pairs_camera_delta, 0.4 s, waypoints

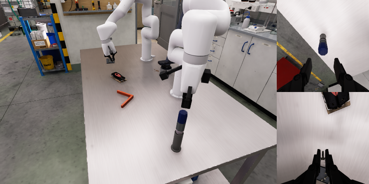R -229 -292 1393, 23 80 56, -91 38 -17, 11. L 180 23 589, 0 83 56, 29 -54 79, 54. Camera 645, 0 -83 -56

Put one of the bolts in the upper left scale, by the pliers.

R: position x=+46 y=+55 z=-70 rotation rx=+18.6 ry=-21.5 rz=-2.7 grip=-11 | L: position x=+0 y=+0 z=+0 rotation rx=+0.1 ry=+0.0 rz=+0.0
